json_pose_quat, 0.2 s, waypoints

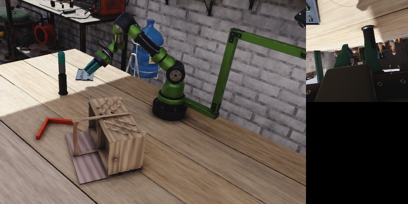R 129 -460 88, 76 -23 -61, 29 96 0, 29. Camera 1016 626 708, -71 -51 -49, -63 77 12
{"arm": {"position": [0.129, -0.460, 0.088], "rotation": [0.436, 0.132, 0.888, -0.064], "gripper": 0.029}}

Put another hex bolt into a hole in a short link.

{"arm": {"position": [0.098, -0.487, 0.074], "rotation": [0.451, 0.198, 0.864, -0.103]}}
